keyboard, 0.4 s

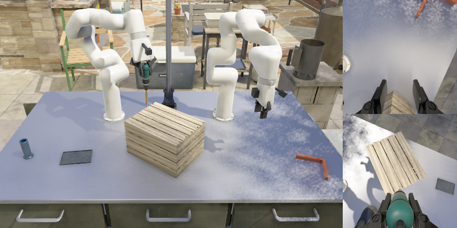R -123 584 1309, 18 90 -39, -90 -1 -44, 34. L 419 727 1183, 0 100 0, 18 0 -98, 50. Camera 976, 0 53 85, 100 0 0

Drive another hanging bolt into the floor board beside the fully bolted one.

R> a1 f4 w1 x34
